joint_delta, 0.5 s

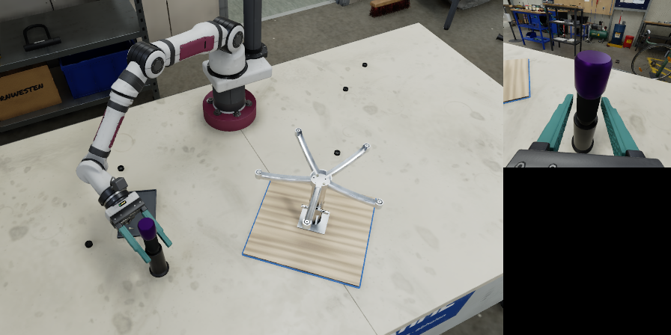R joints 62 68 67 57 81 26, 455 -377 108, 88 30 -38, 32 -95 0, 47. Camera 1041 -421 1014, -59 28 -75, 43 90 0

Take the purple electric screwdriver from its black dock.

R499496506503498499460
